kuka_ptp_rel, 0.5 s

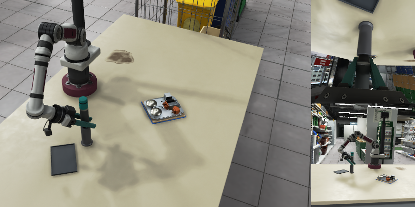R joints 76 54 85 -108 -99 62, 238 -300 867, 52 63 -58, -77 64 0, 33. Camera 786 -1160 1820, -24 73 -64, 93 36 7

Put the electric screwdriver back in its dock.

PTP_REL {A1 0.14, A2 0.11, A3 -0.25, A4 -0.04, A5 -0.18, A6 0.09}
GRIP(53.9)
